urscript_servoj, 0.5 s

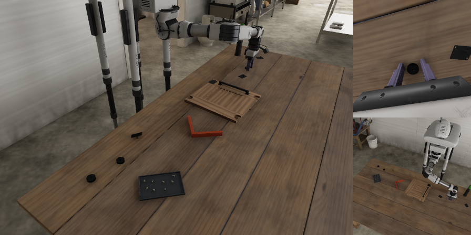R joints 5 98 -103 98 -84 77 91, 628 350 12, 0 -1 -100, 1 -100 1, 42. Torso joints 556. Base. Camera 1027 -1084 672, -44 66 -60, 83 56 0
servoj([0.0944, 1.7025, -1.7909, 1.7106, -1.4715, 1.3404, 1.5844])
rq_move(157)
set_torso([0.556])
set_base([0.000, 0.000, 0.0000])

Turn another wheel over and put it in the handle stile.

rq_move(178)
set_base([0.000, 0.000, -0.0001])
